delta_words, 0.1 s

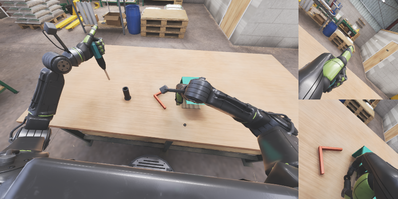R 146 442 316, -1 100 0, 11 0 99, 3, tips 18 34 106, 19 60 107, 6 45 63, -10 43 56, -22 42 51. L -185 236 493, 92 12 37, 38 -2 -93, 0, tips 65 -96 80, 22 -36 65, 5 -34 70, -11 -34 72, -28 -40 76. Base. Head 6 54. Camera 1357, 0 81 59, 100 0 0

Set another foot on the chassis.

R right 20 up 12 away 38 cw 3 close 3t500506498i501494497m500499501r500500500l500500500 L up 1 tipleft 1t500500500i500499497m500498493r500499495l500500498 B500500500
